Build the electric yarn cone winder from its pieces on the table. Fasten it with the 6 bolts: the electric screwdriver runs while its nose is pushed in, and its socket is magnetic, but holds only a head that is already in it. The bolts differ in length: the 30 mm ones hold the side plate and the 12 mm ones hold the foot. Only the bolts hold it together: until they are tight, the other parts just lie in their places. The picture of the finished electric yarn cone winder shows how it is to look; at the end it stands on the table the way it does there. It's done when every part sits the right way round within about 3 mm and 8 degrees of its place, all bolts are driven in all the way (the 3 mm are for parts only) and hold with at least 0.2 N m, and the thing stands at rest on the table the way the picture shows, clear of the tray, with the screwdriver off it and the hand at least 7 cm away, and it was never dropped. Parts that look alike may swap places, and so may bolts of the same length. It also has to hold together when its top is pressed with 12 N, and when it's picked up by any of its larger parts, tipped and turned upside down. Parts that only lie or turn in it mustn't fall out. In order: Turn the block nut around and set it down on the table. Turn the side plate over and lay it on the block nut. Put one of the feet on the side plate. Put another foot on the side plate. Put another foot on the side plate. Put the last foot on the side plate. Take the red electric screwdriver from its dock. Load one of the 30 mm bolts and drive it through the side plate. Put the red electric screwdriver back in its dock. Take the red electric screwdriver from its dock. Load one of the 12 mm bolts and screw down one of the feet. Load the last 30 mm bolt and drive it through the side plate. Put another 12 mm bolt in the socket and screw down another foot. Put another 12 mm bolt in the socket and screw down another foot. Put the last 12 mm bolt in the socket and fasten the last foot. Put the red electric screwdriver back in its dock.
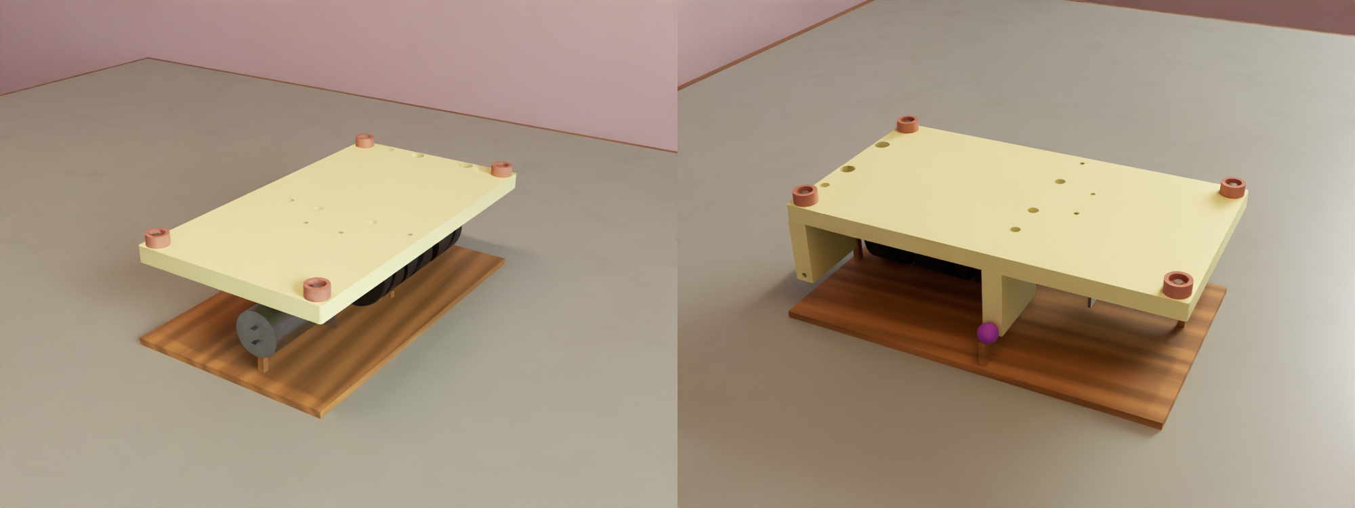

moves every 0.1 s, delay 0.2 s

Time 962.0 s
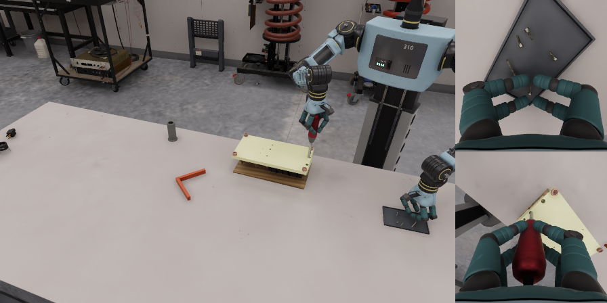C536 R581674525505600499409504458007t519488628i519510628m481510628r481488628e581649596 L668730464497600499469500595004t519510609i519490609m481490609r481510609e736646492

R500500502i502490495m502492497r502511495
R500501502i502490495m502492497r502511495
R500503502i502490496m502492497r502511496
R500503501i502490496m502492497r502511496
Ri502490496m502492497r502511496
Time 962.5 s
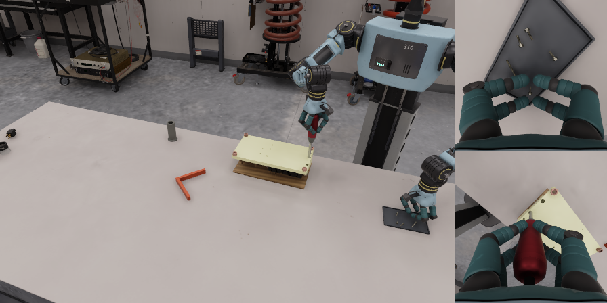C536 R581674525505600499409504458007t519488628i519510628m481510628r481488628e581649597 L668730464497600499469500595004t519510609i519490609m481490609r481510609e736646492

R501502501i502490495m502492497r502511495
R499500502i502490495m502492497r502511495
R499500501i502490495m502492497r502511495
Ri502490495m502492496r502510495
R500501501i502490495m502492496r502510495
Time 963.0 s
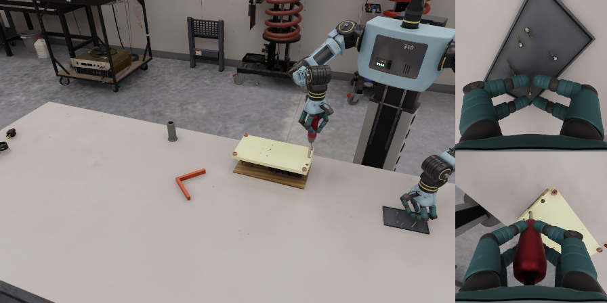C536 R581674525505600499409504458007t519488628i519510628m481510628r481489628e581649597 L668730464497600499469500595004t519510609i519490609m481490609r481510609e736646492

R500502501i502490495m502492496r502510495
Ri502490496m502492497r502510496
R500502502i502490496m502493497r502510496
R499500504i502490495m502493497r502510496
R500500502i502490495m502492497r502510496
R500501501i502490495m502492497r502511496
Ri502490495m502492497r502511495
R500503501i502490495m502492497r502510496
